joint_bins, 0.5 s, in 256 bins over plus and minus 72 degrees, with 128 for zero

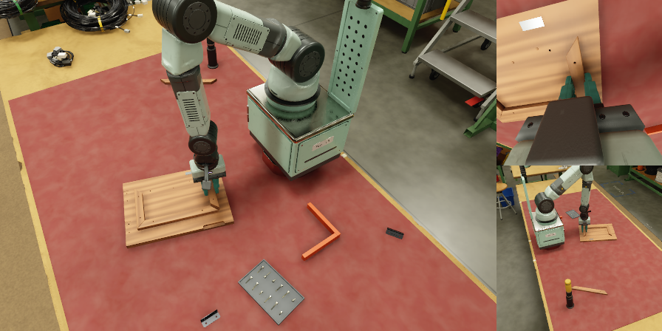R joints -3 50 5 135 38 -6 74, 308 8 798, 0 -1 -100, -96 28 0, 22. Camera 552 655 1690, -33 -57 -76, -86 51 -1

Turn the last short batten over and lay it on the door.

130 130 130 127 127 127 128 1
